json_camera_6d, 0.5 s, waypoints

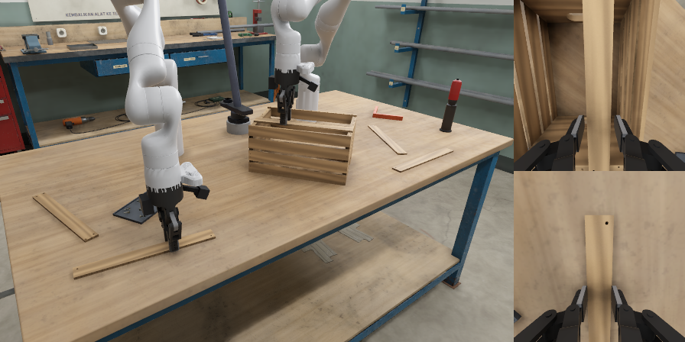R -196 152 842, 0 90 44, 45 39 -80, 33. L 90 -174 1154, 0 90 44, -31 42 -85, 43. Camera 534, 0 -90 -44
{"right": {"position": [-0.196, 0.152, 0.842], "rotation": [0.891, -0.202, 0.408, 0.455, 0.393, -0.799], "gripper": 0.033}, "left": {"position": [0.090, -0.174, 1.154], "rotation": [0.950, 0.139, -0.278, -0.311, 0.419, -0.853], "gripper": 0.043}}

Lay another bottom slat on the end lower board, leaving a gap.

{"right": {"position": [-0.196, 0.139, 0.835], "rotation": [0.891, -0.201, 0.408, 0.455, 0.394, -0.799], "gripper": 0.000}, "left": {"position": [0.095, -0.201, 1.141], "rotation": [0.956, 0.132, -0.263, -0.295, 0.424, -0.857], "gripper": 0.043}}
